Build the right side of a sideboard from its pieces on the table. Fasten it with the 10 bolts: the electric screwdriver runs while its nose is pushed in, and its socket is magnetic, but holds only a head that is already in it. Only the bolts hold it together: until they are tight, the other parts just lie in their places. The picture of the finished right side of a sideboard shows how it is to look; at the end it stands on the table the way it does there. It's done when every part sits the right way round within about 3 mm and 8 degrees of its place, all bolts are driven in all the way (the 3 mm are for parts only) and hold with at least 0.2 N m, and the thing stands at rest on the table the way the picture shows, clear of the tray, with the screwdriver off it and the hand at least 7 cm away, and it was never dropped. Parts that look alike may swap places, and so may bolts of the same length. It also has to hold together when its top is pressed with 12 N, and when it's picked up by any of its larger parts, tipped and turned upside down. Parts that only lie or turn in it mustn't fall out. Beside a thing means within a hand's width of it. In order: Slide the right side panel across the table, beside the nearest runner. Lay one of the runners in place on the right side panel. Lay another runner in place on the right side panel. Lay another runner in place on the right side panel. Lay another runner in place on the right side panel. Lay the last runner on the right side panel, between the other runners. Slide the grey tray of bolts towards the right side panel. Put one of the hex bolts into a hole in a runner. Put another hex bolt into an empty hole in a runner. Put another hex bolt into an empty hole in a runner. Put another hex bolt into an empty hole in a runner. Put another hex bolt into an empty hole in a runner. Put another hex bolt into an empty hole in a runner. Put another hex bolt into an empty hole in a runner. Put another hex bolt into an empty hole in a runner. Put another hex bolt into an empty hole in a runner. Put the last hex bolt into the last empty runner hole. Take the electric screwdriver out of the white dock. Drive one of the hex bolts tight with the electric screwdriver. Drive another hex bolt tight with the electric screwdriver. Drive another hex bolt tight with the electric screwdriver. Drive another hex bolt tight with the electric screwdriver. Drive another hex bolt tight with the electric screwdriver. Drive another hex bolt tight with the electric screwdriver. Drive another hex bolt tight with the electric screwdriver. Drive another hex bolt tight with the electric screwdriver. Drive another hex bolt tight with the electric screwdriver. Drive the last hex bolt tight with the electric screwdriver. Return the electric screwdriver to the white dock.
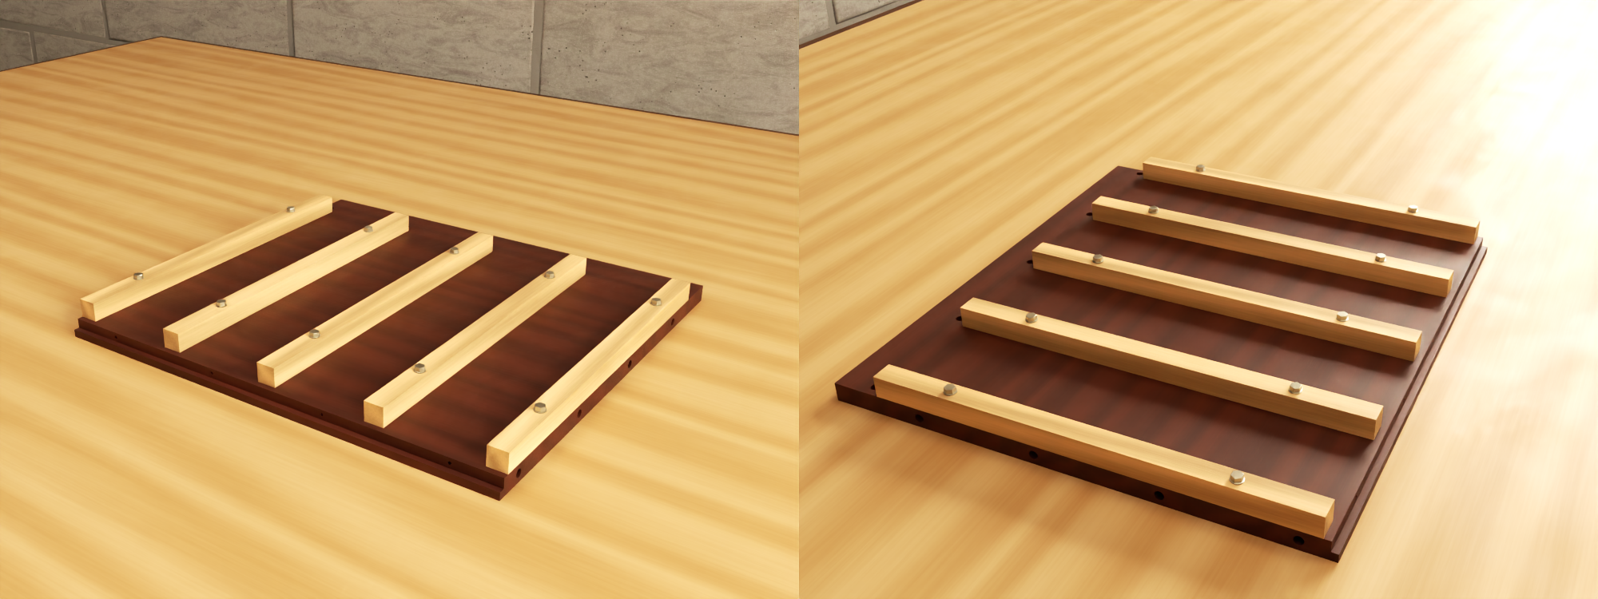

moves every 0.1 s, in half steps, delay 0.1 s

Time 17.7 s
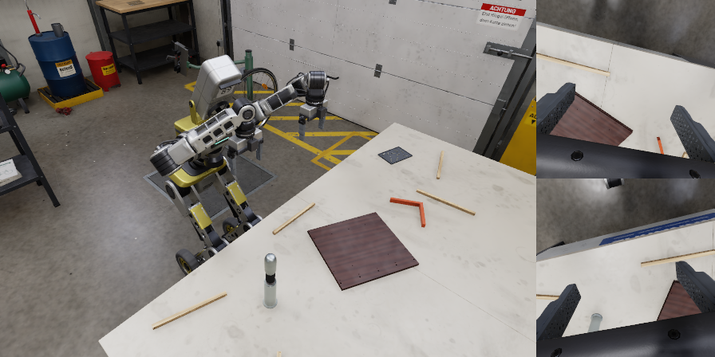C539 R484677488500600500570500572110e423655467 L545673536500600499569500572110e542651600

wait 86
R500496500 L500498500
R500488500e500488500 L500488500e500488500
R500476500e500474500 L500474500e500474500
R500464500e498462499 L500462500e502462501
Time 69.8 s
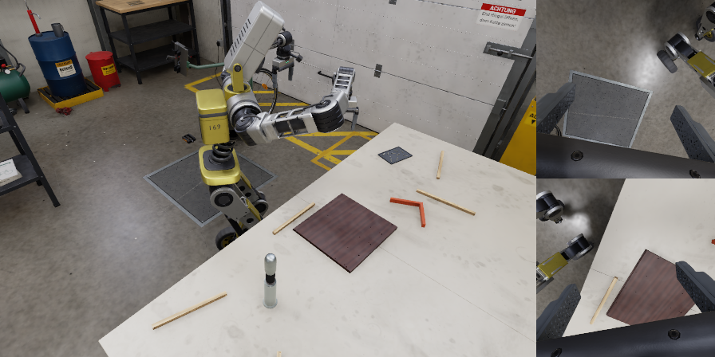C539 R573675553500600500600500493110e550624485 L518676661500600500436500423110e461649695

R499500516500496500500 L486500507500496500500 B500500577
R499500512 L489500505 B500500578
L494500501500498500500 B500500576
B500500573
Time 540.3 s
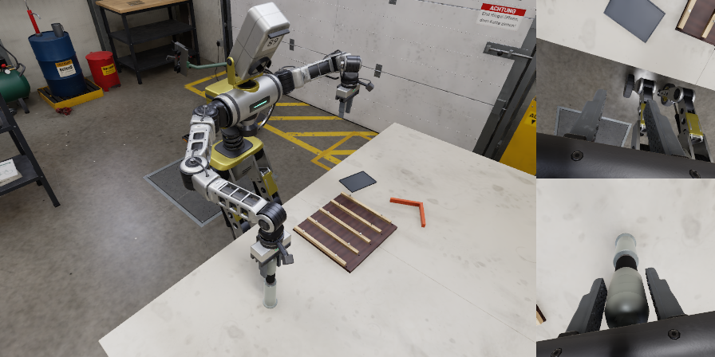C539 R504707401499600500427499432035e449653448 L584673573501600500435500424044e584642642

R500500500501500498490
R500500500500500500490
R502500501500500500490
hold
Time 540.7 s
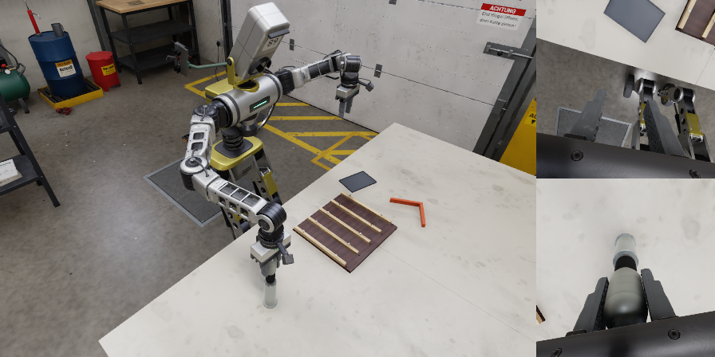C539 R504707401499600500427499432035e449653448 L584673573501600500435500424044e584642642

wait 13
R502496501
R503484499
R503466499
R500440500
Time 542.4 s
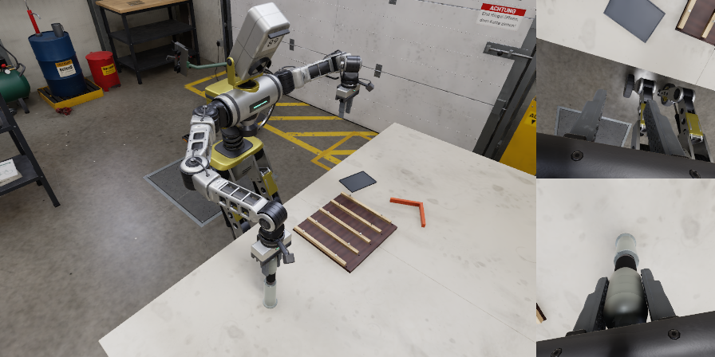C539 R505705401500600500427500432035e450652448 L584673573500600500435500424044e584642642

R498420499
R498410499
R500410500
R498414499
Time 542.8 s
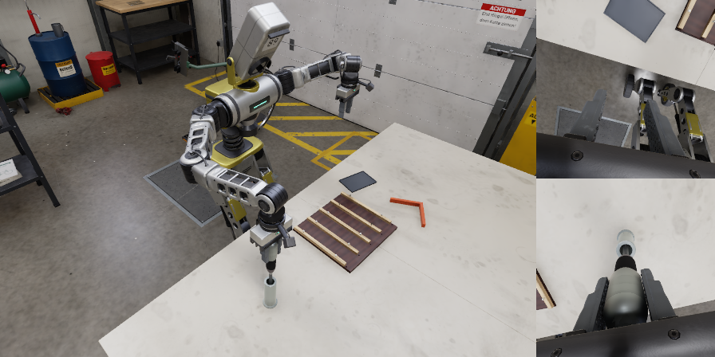C539 R505685401500600500427500432035e452644448 L584673573501600500435500424044e584642642

R498420499
R500440500
R500462500
R498482499
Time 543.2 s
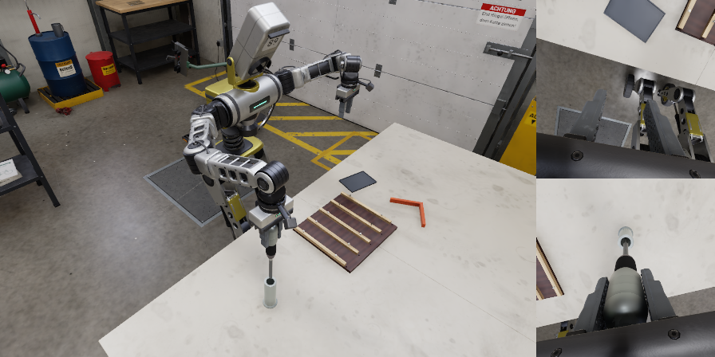C539 R505673401500600500427500432035e455639449 L584673573501600500435500424044e584642642

hold
hold
hold
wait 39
R505498511
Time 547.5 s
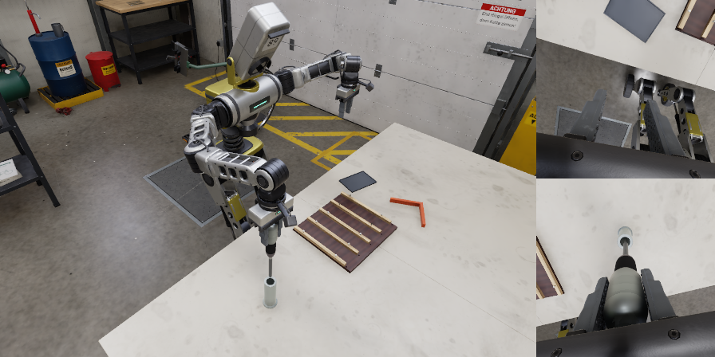C539 R504672401500600500427500432035e455638449 L584673573500600500435500424044e584642642

R511498527
R520498547
R529498565
R536502579
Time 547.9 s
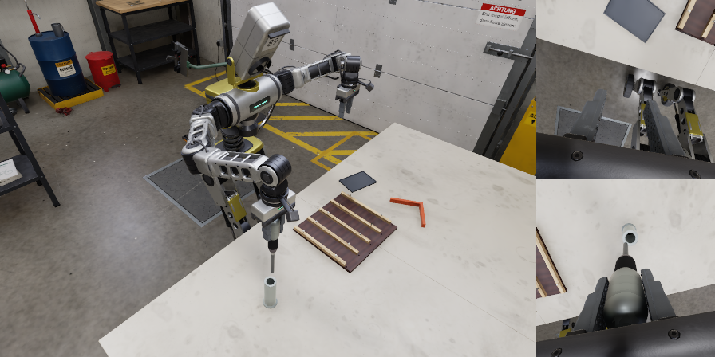C539 R507672406500600499427499432035e453639449 L584673573500600500435500424044e584642642

R539508586
R540514589e497504501
R541516587 Le498496499
R539520586
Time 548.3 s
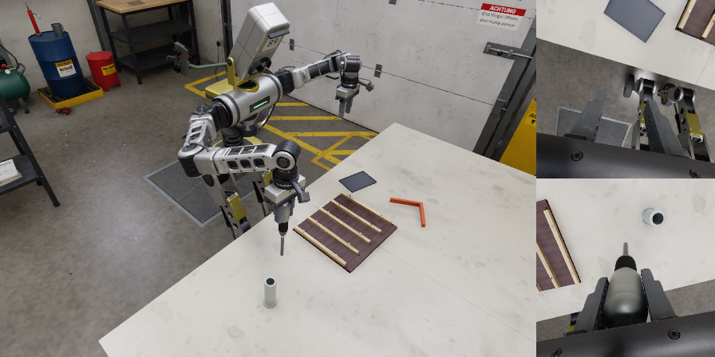C539 R515674425500600499427499432035e450641449 L583673573500600500435500424044e584642641

R539526586
R538530585
R539528583
R537526582
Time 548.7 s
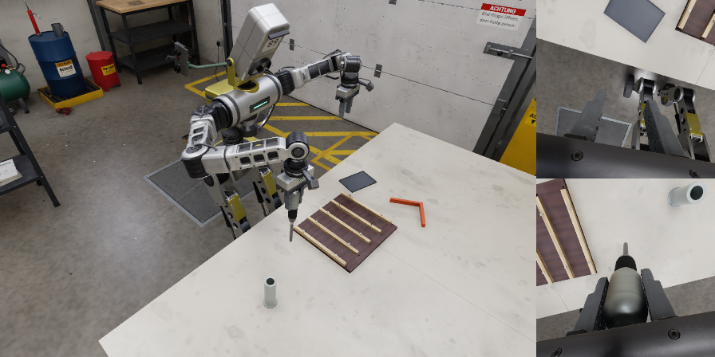C539 R523680443500600499427499432035e453642449 L584673573501600500435500424044e584641642

R539524586
R538528585
R535532578
R527536564
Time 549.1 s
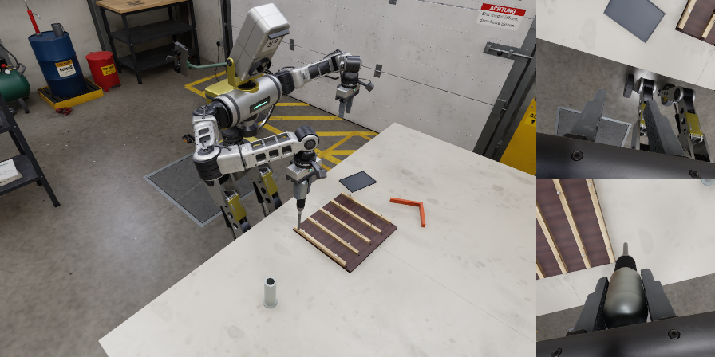C539 R531686462500600499427499432035e462645450 L584673573501600500435500424044e584641642

R520540547
R510538528
R503534514
R499522504
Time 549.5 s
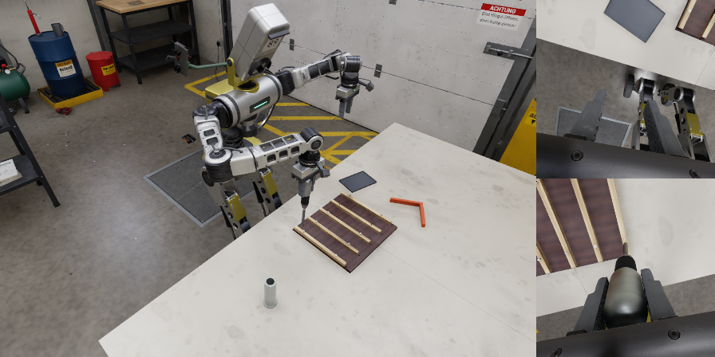C539 R536695473500600500427499432035e468648451 L584673573500600500435500424044e584641642

hold
hold
R500498500
hold
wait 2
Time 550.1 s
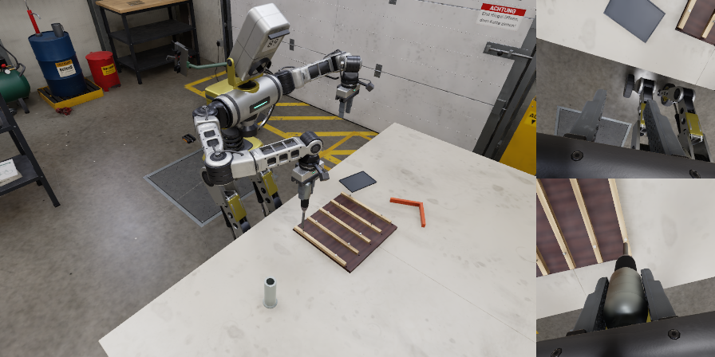C539 R536698473500600500427500432035e468650451 L584673573500600500435500424044e584641642

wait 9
R501498498
R502498494
R504500491
R504502491
R503502495
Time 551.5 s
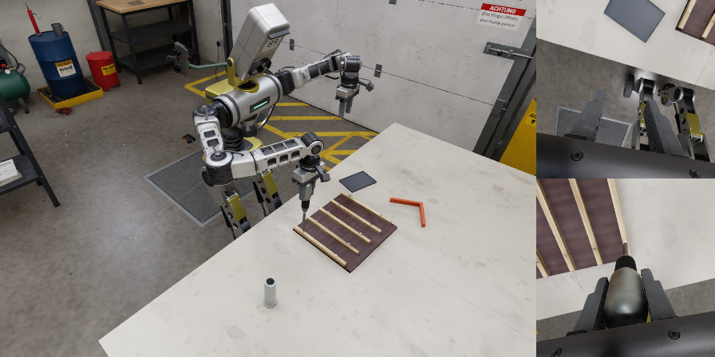C539 R536698472500600500427500432035e468650451 L584673573501600500435500424044e584641642

R504502498
hold
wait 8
R500500500
R498504499
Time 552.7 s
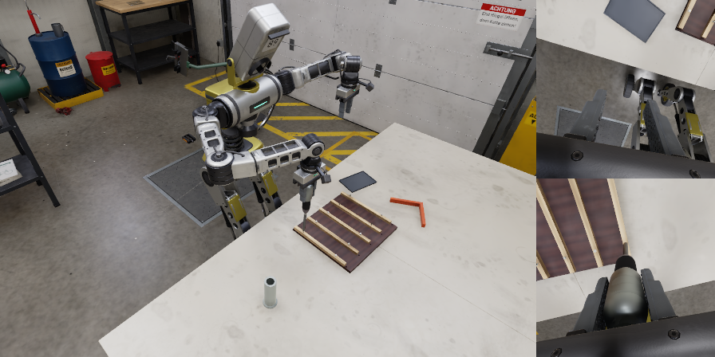C539 R537699471500600500427500432035e468650451 L584673573500600500435500424044e584641642

R497516501
R496532502
R496530502
R498516499502500501490
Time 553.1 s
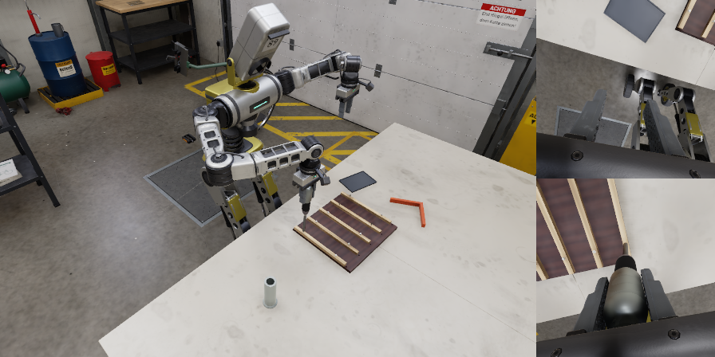C539 R537702472501600499427500432035e468652451 L583673574501600500435500424044e584641642

R501514498502500501490
R501512498502500501490
R502512501500500500490
hold
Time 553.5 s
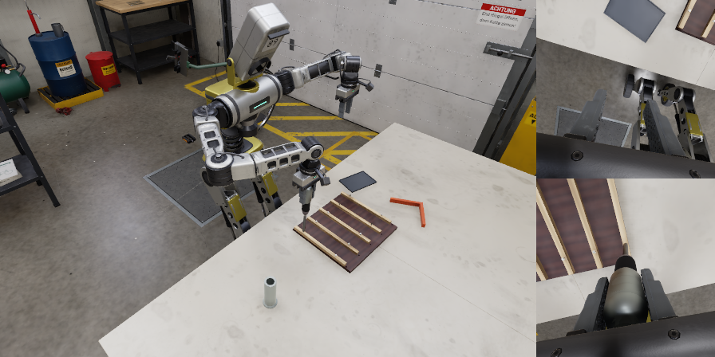C539 R537702471500600500427500432035e468652451 L583673573501600500435500424044e584641642

R500510500500500500500
hold
hold
hold
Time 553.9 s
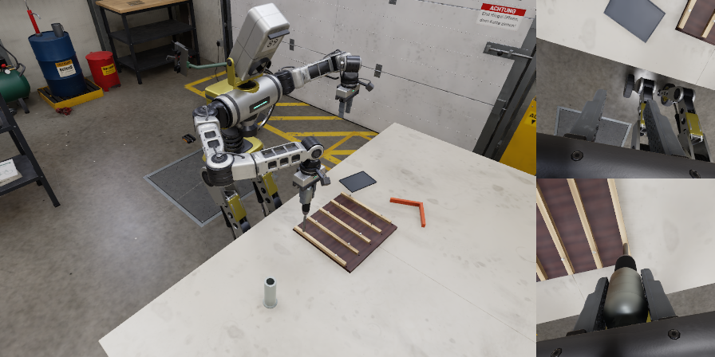C539 R537702472500600499427500432035e468652451 L583673573501600500435500424044e584641642

hold
hold
hold
hold
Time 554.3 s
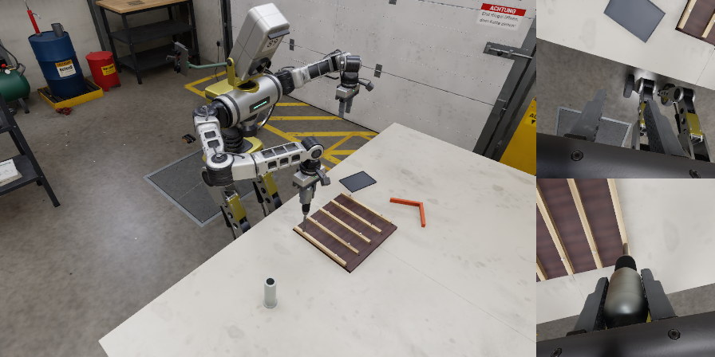C539 R537702472500600499427500432035e468652451 L583673573501600500435500424044e584641642

hold
hold
R500510500
R498512499
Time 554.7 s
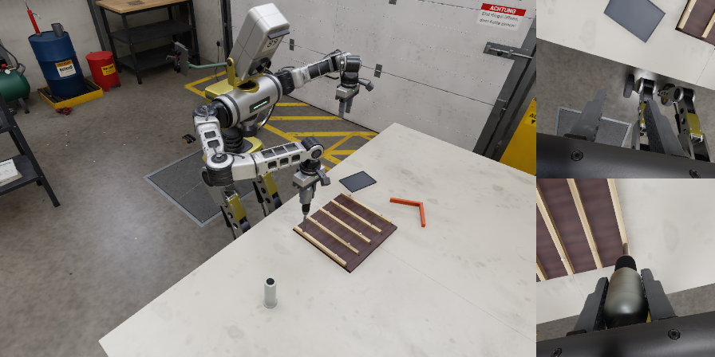C539 R537702472500600499427500432035e468652451 L583673573501600500435500424044e584641642

hold
hold
hold
R497510501
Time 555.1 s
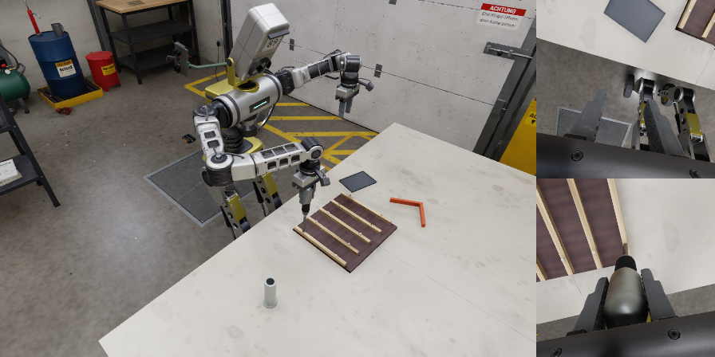C539 R537702472500600499427500432035e468652451 L583673573501600500435500424044e584641642

hold
hold
R498510499
hold
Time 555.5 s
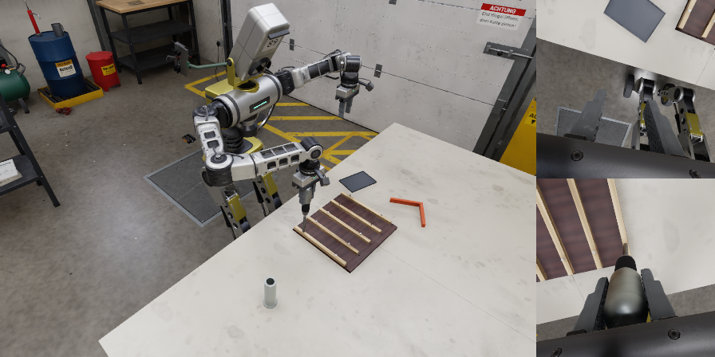C539 R537702472501600499427500432035e467652451 L583673573501600500435500424044e584641642

R498510499
hold
hold
hold
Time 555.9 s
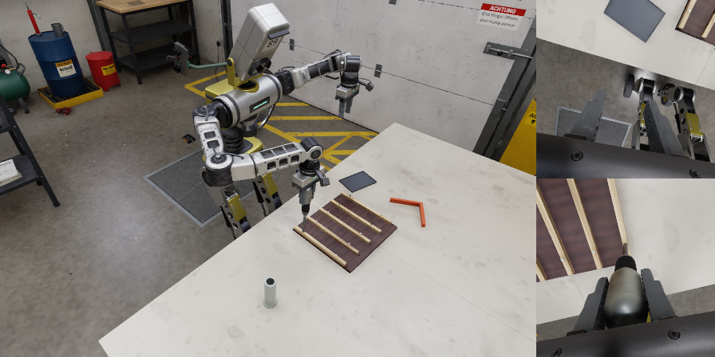C539 R537703472501600499427500432035e467652451 L583673573501600500435500424044e584641642

R500510500
R498512499
hold
R500512500
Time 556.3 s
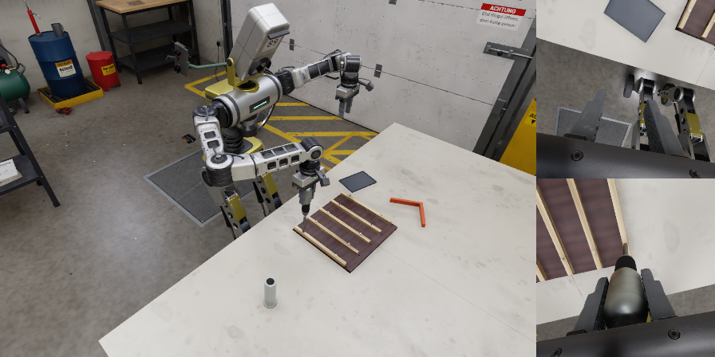C539 R537703472501600499427500432035e468652451 L583673573501600500435500424044e584641642

hold
hold
R498512499
hold
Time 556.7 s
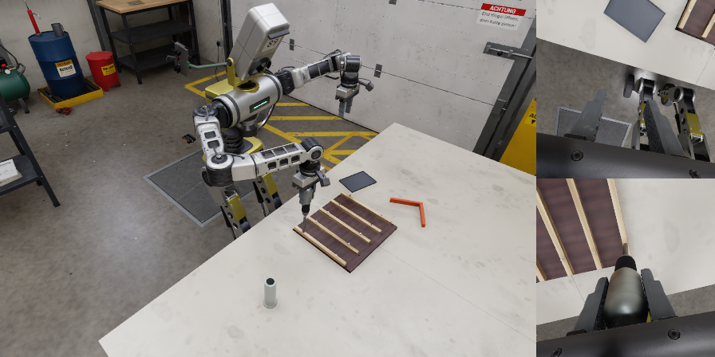C539 R537703472500600499427500432035e468652451 L583673573501600500435500424044e584641642

R498512499
hold
hold
R498514499
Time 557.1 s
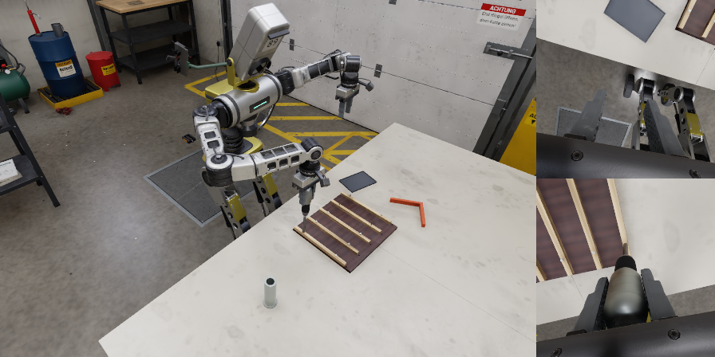C539 R537703472500600499427500432035e468652451 L583673573501600500435500424044e584641642

hold
hold
hold
hold
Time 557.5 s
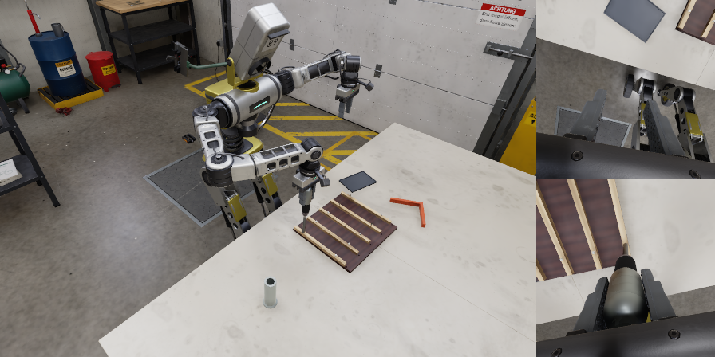C539 R537703472501600499428500431035e468652451 L583673573501600500435500424044e584641642

hold
hold
hold
hold
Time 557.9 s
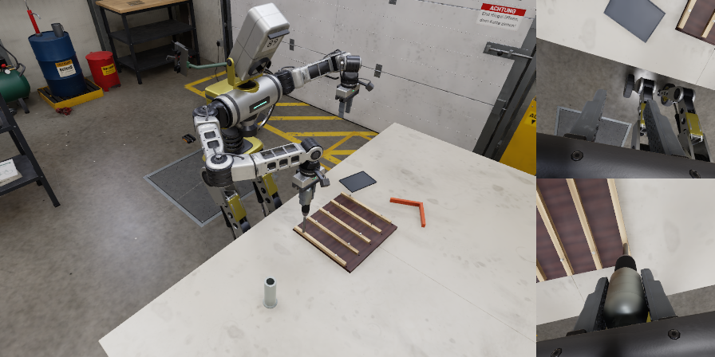C539 R537703472501600499427500432035e468652451 L583673573501600500435500424044e584641642

hold
hold
hold
hold
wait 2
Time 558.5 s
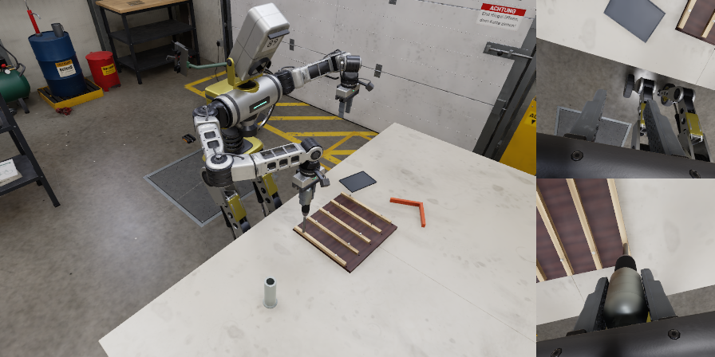C539 R537703472501600499427500432035e468652451 L583673573501600500435500424044e584641642

hold
hold
hold
hold
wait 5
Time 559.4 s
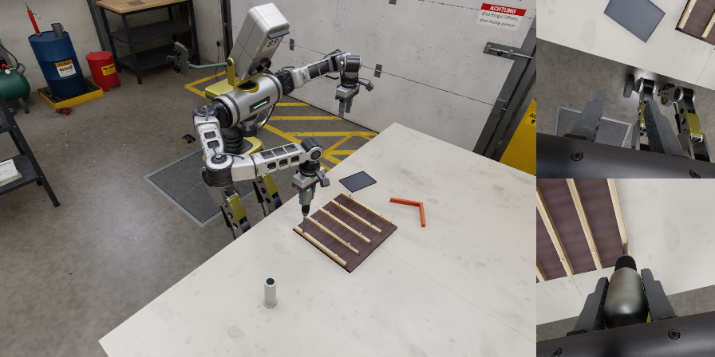C539 R537703472501600499427500432035e468652451 L583673573501600500435500424044e584641642

hold
hold
hold
hold
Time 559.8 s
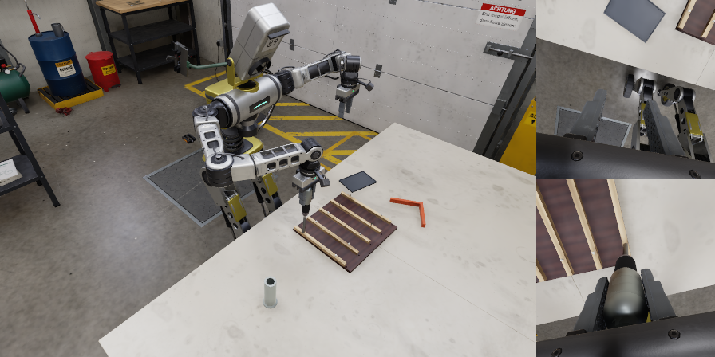C539 R537703472501600499427500432035e468652451 L583673573501600500435500424044e584641642

hold
hold
hold
hold
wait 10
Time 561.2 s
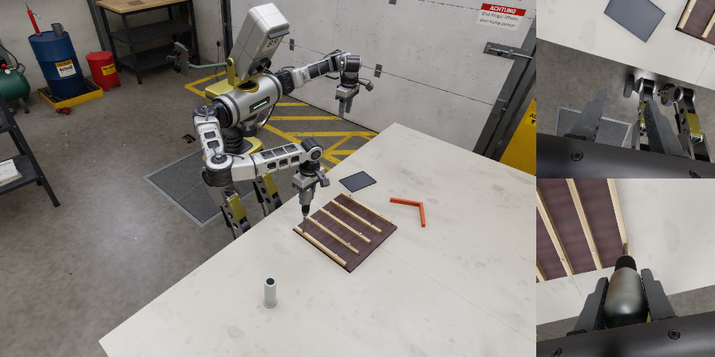C539 R537703472501600499427500432035e468652451 L583673573501600500435500424044e584641642

hold
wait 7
R500510500
R503502499
R503496499502496501500
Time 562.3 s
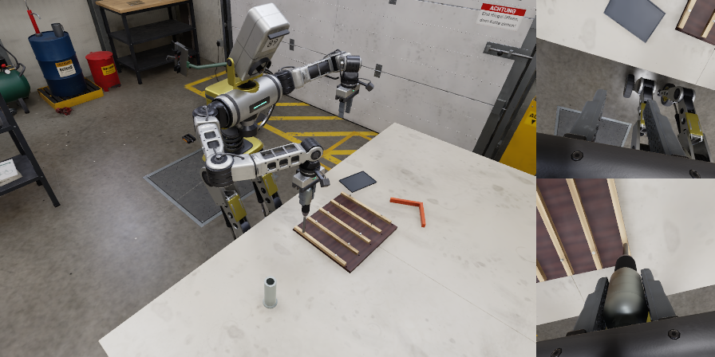C539 R537703472500600499427500432035e468652451 L583673573501600500435500424044e584641642

R503494499500490500500
R503492499
R502484501500496500500
R503470502
